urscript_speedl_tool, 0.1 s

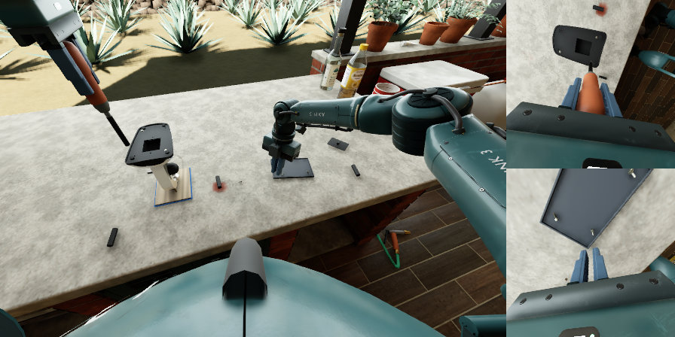R 81 482 444, -6 99 -15, 78 -4 -62, 10. L -304 148 355, 1 100 1, 27 1 -96, 34. Base. Camera 525, 0 73 68, 100 0 0

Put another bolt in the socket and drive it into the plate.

speedl(in_tool([-0.189, -0.119, 0.007, 0.29, -0.01, 1.38]), a=5) # right
rq_move(232) # right
speedl(in_tool([0.000, 0.000, 0.000, 0.00, 0.00, 0.00]), a=5) # left
rq_move(255) # left
set_base([0.000, 0.000, 0.00])
